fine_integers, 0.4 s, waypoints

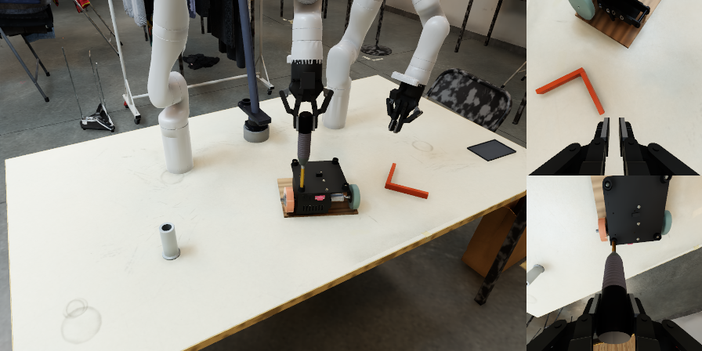R 463 -105 313, 31 -15 -94, 50 87 3, 33. L 381 321 155, 6 -33 -94, -99 -17 0, 12. Camera 1190 -627 787, -71 39 -59, 48 88 1
46300,-10480,31344,7290,27030,-890,3314,38065,32120,15527,22137,-18684,3883,1199

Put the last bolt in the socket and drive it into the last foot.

46301,-10465,30534,7291,27056,-947,2365,38043,32129,15527,22060,-18699,3782,1200
